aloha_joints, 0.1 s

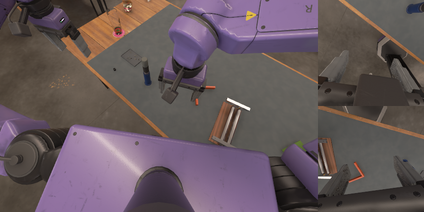R joints 142 27 74 125 108 90 -112, 292 -27 336, 0 0 -100, 15 99 0, 94. L joints 104 80 104 115 -13 -151 91, 402 361 358, -1 0 -100, -16 -99 0, 94. Torso joints 745. Base. Camera 106 8 674, 36 5 -93, 14 -99 0
[1.809, 1.395, 1.814, 2.000, -0.226, -2.627, 1.597, 1.00, 2.480, 0.478, 1.299, 2.183, 1.887, 1.564, -1.963, 1.00, 0.745, 0.000, 0.000, 0.000]

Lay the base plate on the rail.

[1.809, 1.395, 1.815, 2.001, -0.228, -2.626, 1.593, 1.00, 2.482, 0.478, 1.300, 2.185, 1.888, 1.564, -1.959, 1.00, 0.745, 0.000, 0.000, -0.124]
